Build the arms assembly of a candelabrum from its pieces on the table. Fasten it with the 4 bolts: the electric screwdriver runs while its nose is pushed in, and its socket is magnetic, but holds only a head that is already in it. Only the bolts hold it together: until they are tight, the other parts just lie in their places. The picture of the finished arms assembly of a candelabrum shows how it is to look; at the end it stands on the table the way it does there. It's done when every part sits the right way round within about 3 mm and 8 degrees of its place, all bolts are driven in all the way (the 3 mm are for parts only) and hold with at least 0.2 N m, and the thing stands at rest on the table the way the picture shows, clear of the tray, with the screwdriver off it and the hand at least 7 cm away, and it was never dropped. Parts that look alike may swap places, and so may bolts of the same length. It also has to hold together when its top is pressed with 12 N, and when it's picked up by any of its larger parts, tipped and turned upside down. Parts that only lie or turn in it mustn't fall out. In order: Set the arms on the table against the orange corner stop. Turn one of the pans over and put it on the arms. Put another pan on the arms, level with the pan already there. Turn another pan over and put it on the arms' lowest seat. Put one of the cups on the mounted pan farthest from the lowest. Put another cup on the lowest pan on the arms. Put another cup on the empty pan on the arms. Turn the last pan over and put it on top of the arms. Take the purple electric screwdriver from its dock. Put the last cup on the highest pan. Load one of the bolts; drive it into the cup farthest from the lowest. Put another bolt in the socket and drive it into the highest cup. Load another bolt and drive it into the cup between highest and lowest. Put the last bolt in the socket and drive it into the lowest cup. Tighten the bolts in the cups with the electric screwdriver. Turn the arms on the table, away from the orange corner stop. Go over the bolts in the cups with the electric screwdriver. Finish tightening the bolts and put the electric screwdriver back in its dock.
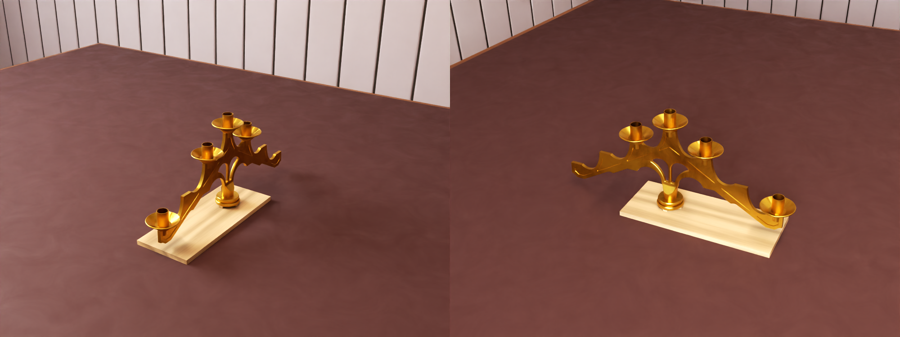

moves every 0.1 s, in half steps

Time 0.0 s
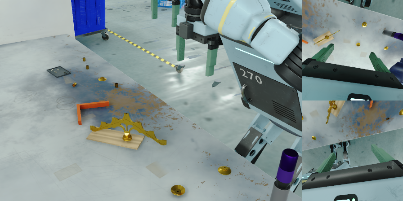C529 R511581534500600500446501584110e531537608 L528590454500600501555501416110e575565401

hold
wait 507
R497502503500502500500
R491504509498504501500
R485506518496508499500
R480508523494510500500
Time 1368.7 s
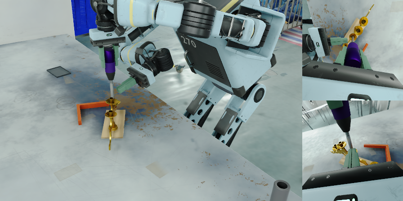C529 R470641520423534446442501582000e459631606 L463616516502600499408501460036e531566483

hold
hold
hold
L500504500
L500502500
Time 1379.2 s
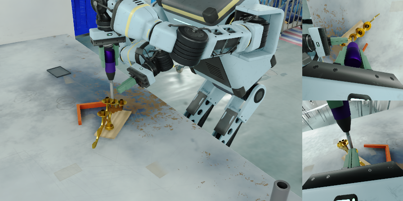C529 R470641520423534446442501582000e459631606 L463616517501600499408501461036e527584482

hold
hold
hold
hold
hold
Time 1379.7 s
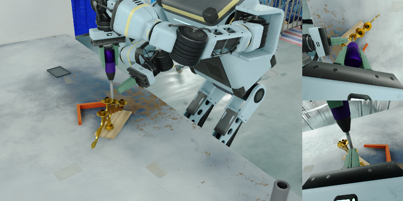C529 R470641520423534446442501582000e459631606 L463616516502600499408501461036e527584482

hold
hold
hold
hold
hold
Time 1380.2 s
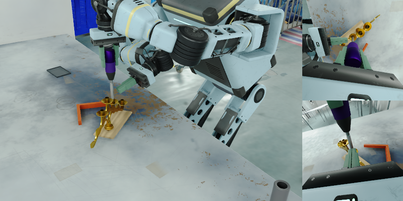C529 R470641520423534446442501582000e459631606 L464615517501600499408500461035e527584482

hold
hold
hold
hold
hold
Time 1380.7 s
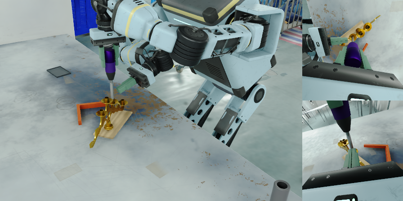C529 R470641520423534446442501582000e459631606 L464615517501600499408501461036e527584482

hold
hold
hold
hold
hold
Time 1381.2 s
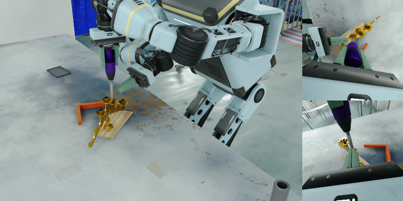C529 R470641520423534446442501582000e459631606 L463615517501600499408500461036e527584482

hold
hold
hold
hold
hold
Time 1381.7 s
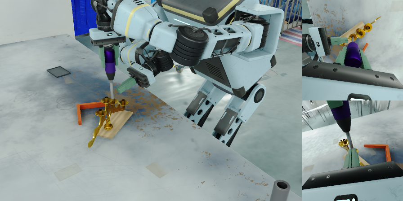C529 R470641520423534446442501582000e459631606 L463615517501600499408501461036e527584482

hold
hold
L500504500
L500502500
L500500500
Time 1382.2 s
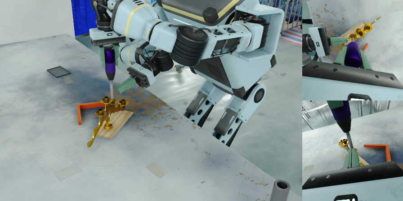C529 R470641520423534446442501582000e459631606 L463616517501600499408501461035e527584482

hold
L500504500
L500502500
L500502500
L500502500
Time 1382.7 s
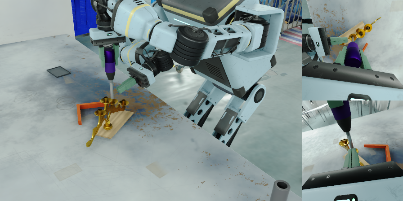C529 R470641520423534446442501582000e459631606 L463615517501600499408501461036e527584482

hold
hold
hold
L502504499
L502502499
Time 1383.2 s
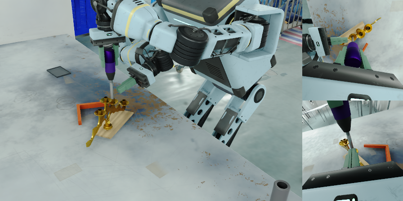C529 R470641520423534446442501582000e459631606 L463615517501600500408501461036e527585482

hold
hold
L500504500
hold
L499506498
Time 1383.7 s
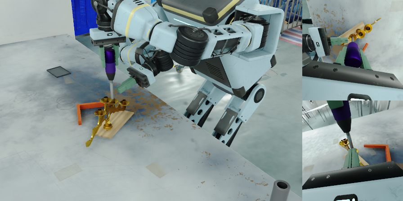C529 R470641520423534446442501582000e459631606 L464616517501600499408500461036e527585482

L499510498
L499512498
L500510500
L500508500
L500504500
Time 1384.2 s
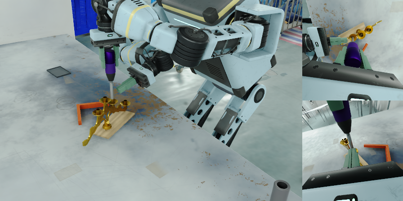C529 R470641520423534446442501582000e459631606 L464616516501600499409500460036e527585482

L500506500
L500510500
hold
L500506500
hold
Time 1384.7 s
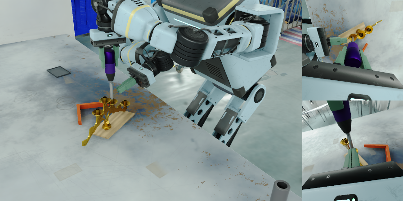C529 R470641520423534446442501582000e459631606 L463616516501600499408500461036e527585482

L500512500
L500508500
L500502500
hold
L503508501
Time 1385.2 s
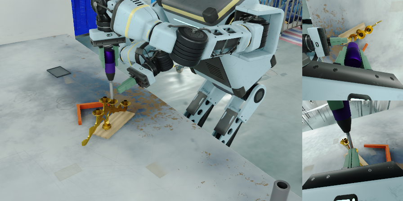C529 R470641520423534446442501582000e459631606 L463616516501600499408501461035e527585482

hold
L500506500
L500506500
L501510502
L501506502
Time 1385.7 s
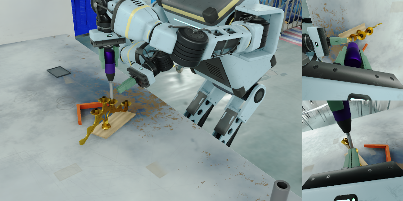C529 R470641520423534446442501582000e459631606 L463616516501600499409500459036e527585482

L501498502
L502496499
hold
hold
hold
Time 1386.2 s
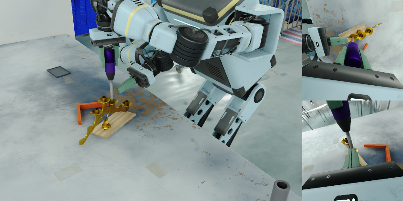C529 R470641520423534446442501582000e459631606 L463616516501600499408501461036e527585482

hold
L500504500e485550518
L500500500
hold
hold
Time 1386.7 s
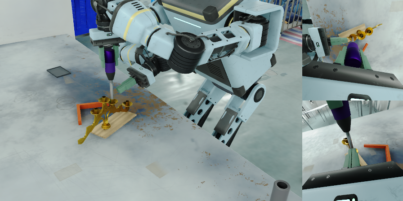C529 R470641520423534446442501582000e459630606 L463616516501600499408501461036e525591484

L501504502
L500502500500500500500
hold
L500502500
hold
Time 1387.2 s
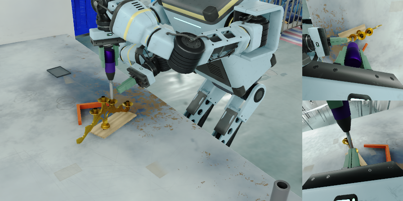C529 R470641520423534446442501582000e459630606 L463616516500600499408500461036e525591484

hold
L500504500
L500502500
hold
hold
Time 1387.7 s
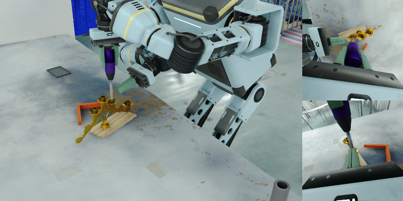C529 R470641520423534446442501582000e459630606 L463616516501600499408500461035e525591484

hold
hold
hold
hold
hold
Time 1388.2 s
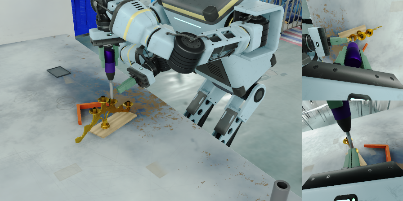C529 R470641520423534446442501582000e459630606 L463616516501600499408501461035e525591484

hold
hold
hold
hold
hold
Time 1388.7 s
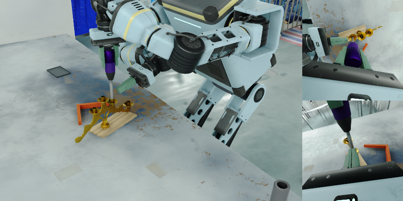C529 R470641520423534446442501582000e459630606 L463616516501600499408500461036e525591484

hold
L500504500
L500502500
L500504500
L502502499
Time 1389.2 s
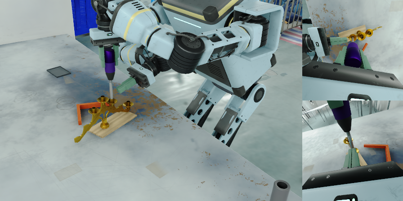C529 R470641520423534446442501582000e459630606 L463616517500600499408500461036e525591484

hold
L502504499
L500502500
hold
hold
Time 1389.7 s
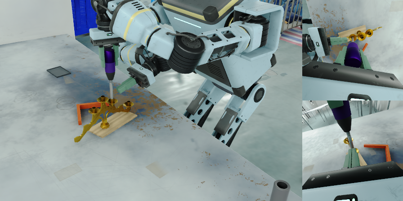C529 R470641520423534446442501582000e459630606 L463615517501600499408500461036e525591484

hold
hold
hold
hold
hold
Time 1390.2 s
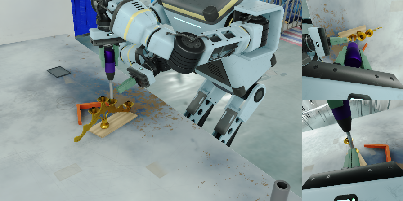C529 R470641520423534446442501582000e459630606 L463616517501600499408500461036e525591484

hold
L500504500
L500502500
hold
hold
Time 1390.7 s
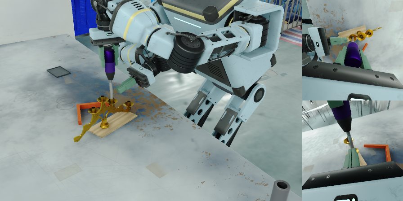C529 R470641520423534446442501582000e459630606 L463615517501600499408500461036e525591484

hold
hold
L502504499
L504502501
hold
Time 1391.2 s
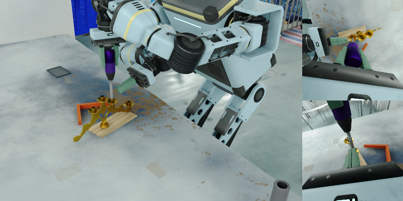C529 R470641520423534446442501582000e459630606 L464615517501600499408500461035e525591484

L504506501
L503512501
hold
hold
hold
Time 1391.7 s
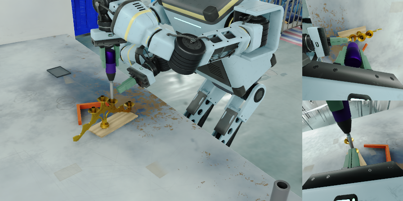C529 R470641520423534446442501582000e459630606 L464616517500600499409499459035e526592483

L502504499
hold
L501508502
L501506502
hold
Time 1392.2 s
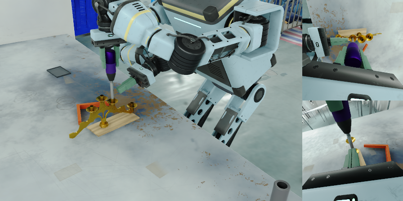C529 R470641520423534446442501582000e459630606 L464616516501600498409500459036e526592484

L501506502
L501508502
L501504502
L501500502
L501502502
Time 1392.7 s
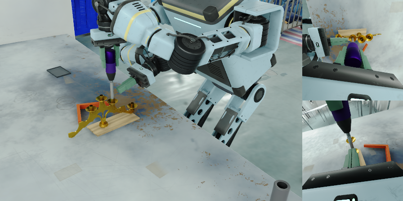C529 R470641520423534446442501582000e459630606 L464616516501600498408500460036e526592484

L501508502
hold
L501504502
L501504502
L501506502
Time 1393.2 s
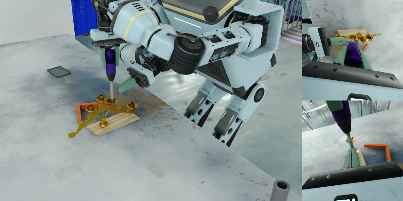C529 R470641520423534446442501582000e459630606 L464616516501600498409500460036e526592484

L501502502
L501496502
L501496502
hold
hold
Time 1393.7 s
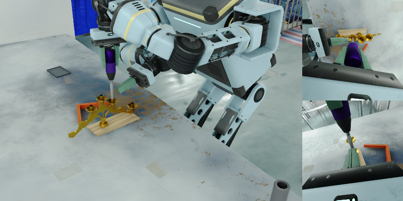C529 R470641520423534446442501582000e459630606 L464616516501600498408500461036e525591484

hold
hold
hold
hold
hold
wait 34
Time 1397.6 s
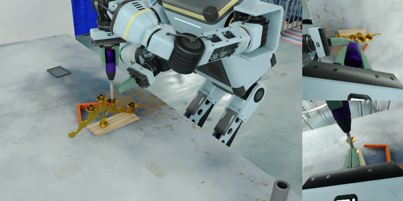C529 R470641520423534446442501582000e459630606 L464616517501600498408500461036e525591484

hold
hold
hold
hold
hold
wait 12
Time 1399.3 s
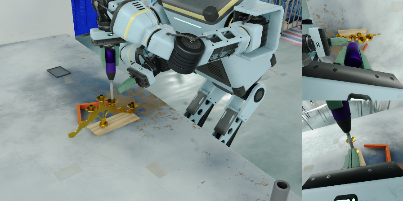C529 R470641520423534446442501582000e459630606 L464616517501600498408500461036e525591484

hold
hold
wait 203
R508498504
R513498508502500499522
R517500513504498494500
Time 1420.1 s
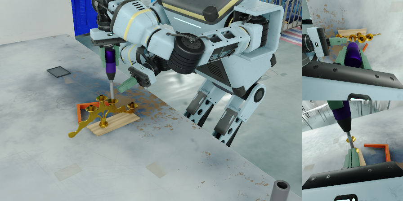C529 R471641521423535446442500582002e459630606 L464616517501600498408500461036e525591484

R518504515509498489500
R515514512516498480500
R511522507522498470500
R508524504526498464500
R506524504528496463500e502504493
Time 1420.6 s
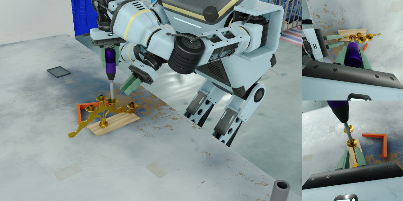C529 R474645523435559452440499580022e461633606 L464616517501600498408500461036e525591484

R508526504529496461500
R506528504527496461500
R508524506526496464500e504500494
R508520506523496469500e496486495
R505512503516496478500e492482494
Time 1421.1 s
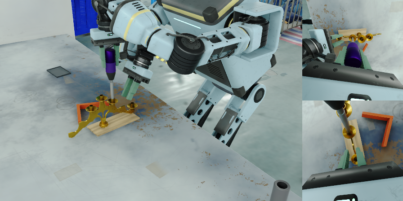C529 R476652524462587469437500578022e461632604 L464616517501600498408500461036e525591484

R503508501508498487500
R501502502504500492500e496494499
hold
hold
R500502500
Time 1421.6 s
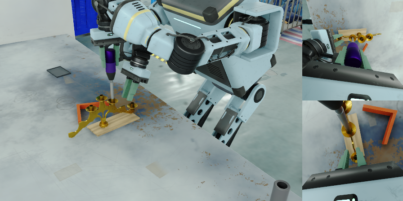C529 R476652525468591473436501577022e460631604 L464616517501600498408500461036e525592484

hold
hold
hold
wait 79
R500502500
R498506501
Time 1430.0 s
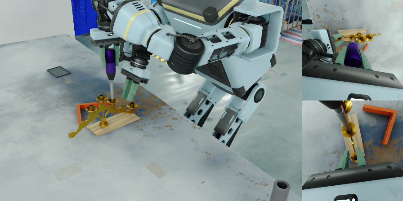C529 R476653525468591473436501577022e460631604 L464616517501600498408500461036e525592484

R496514499
R491520499
R489526497
R490530495
R491528492
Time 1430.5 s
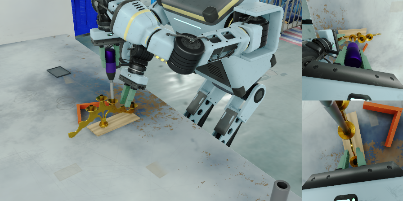C529 R474660524468591473436500577022e461633606 L464616517501600498408500461036e525592484

R492524494
R494516496
R495510497
hold
hold
